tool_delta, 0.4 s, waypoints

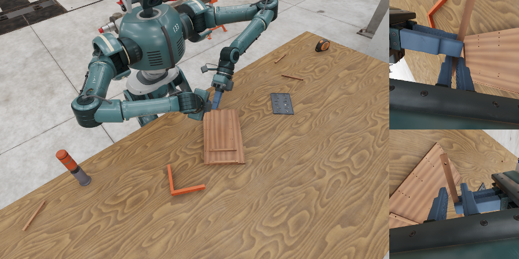R 3 675 689, 31 71 63, 31 -70 64, 24. L 35 676 685, -32 71 -63, 32 71 63, 9. Base. Camera 851, -5 76 64, 100 7 0

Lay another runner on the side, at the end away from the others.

R499500500500500500476 L500500500500500500491 B500500500
